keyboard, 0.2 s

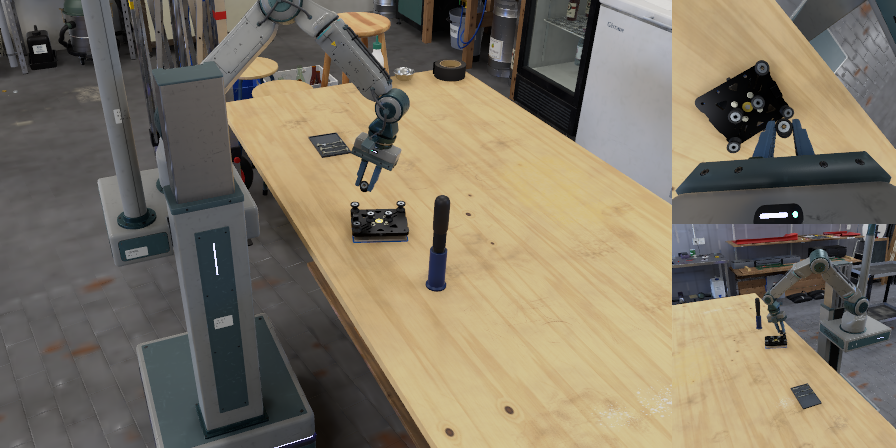R 63 887 1581, -28 96 3, -89 -27 37, 23. Base. Camera 1006, -1 54 84, 100 1 0

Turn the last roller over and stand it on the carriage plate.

> d16 f2 s11 k7 e4 j3 x23
